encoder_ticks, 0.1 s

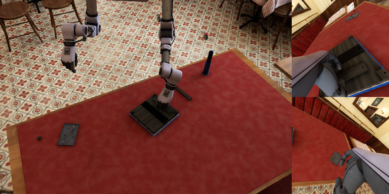R joints -1 6 127 5 -90 4, 440 -290 275, 0 0 -100, 100 0 0, 20, tips 15 22 109, 23 70 110, 5 43 74, -11 40 66, -27 37 60. L joints 7 3 79 23 -58 -40, 490 239 41, -4 4 -100, -84 54 5, 16, tips 16 -25 108, 23 -67 108, 5 -43 73, -11 -40 65, -27 -38 58. Torso joints 589. Base. Camera 1393 197 1205, -64 -5 -77, -7 100 0
2040,2121,3495,2108,1029,2092,20,15,22,109,23,70,110,5,43,74,-11,40,66,-27,37,60,2132,2078,2944,2311,1387,1591,16,16,-25,108,23,-67,108,5,-43,73,-11,-40,65,-27,-38,58,589,0,0,2048

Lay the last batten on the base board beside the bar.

2040,2120,3495,2107,1029,2091,19,15,22,109,23,71,110,5,43,74,-12,40,65,-27,37,59,2111,2097,3016,2319,1338,1611,18,16,-23,108,23,-69,110,5,-44,73,-11,-40,66,-27,-38,60,589,0,0,2048
